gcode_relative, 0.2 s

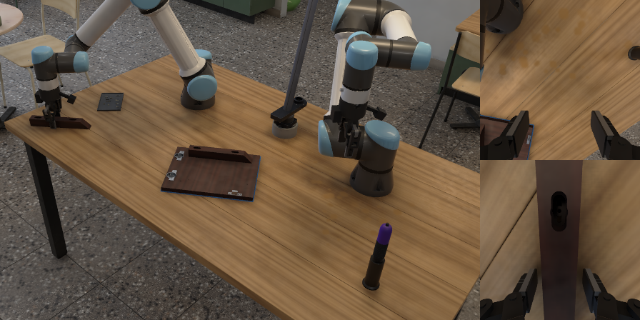R 585 -690 786, 0 0 -100, 80 60 0, 52. L 327 420 1060, -1 0 -100, 71 71 0, 68. Camera 1465 943 1866, -63 -50 -59, -64 77 4

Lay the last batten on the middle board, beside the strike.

T1 G91 G1 X0.0 Y0.2 Z0.6 A0.0 B0.0 C0.0 S19.5
